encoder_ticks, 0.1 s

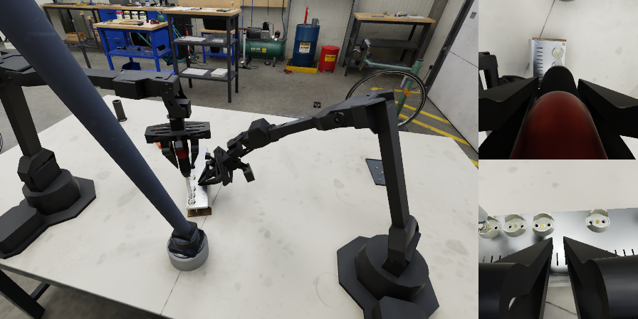R joints 62 27 99 59 40 86, 208 43 52, -28 65 -71, 92 39 0, 9. L joints 79 12 82 1 84 102, 136 52 181, 0 -2 -100, -38 92 -2, 34. Camera -310 -211 571, 77 20 -60, 26 -97 1
2752,2350,3171,2724,2498,3030,9,2952,2187,2985,2054,3008,3208,34

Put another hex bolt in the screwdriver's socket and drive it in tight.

2752,2350,3171,2724,2498,3030,9,2951,2187,2992,2054,3000,3206,24
